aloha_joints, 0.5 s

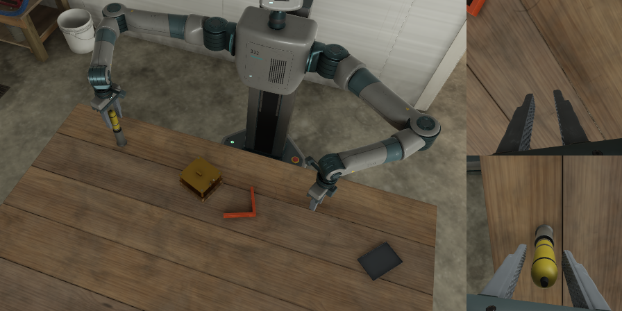R joints 87 88 -88 111 -91 90 -57, 441 -572 163, 0 -1 -100, 98 -18 0, 56. L joints 93 58 -98 114 90 -85 122, 545 326 149, 0 0 -100, -91 41 0, 30. Torso joints 673. Base. Camera 1307 218 1468, -54 -16 -82, -32 95 2
[1.630, 1.011, -1.703, 1.984, 1.565, -1.480, 2.121, 0.24, 1.526, 1.541, -1.537, 1.932, -1.587, 1.565, -0.999, 0.44, 0.673, 0.000, 0.000, 0.000]

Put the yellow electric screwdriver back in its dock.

[1.630, 1.011, -1.702, 1.984, 1.565, -1.480, 2.121, 0.24, 1.622, 1.519, -1.404, 1.904, -1.506, 1.783, -1.000, 0.44, 0.673, 0.000, 0.000, 0.000]
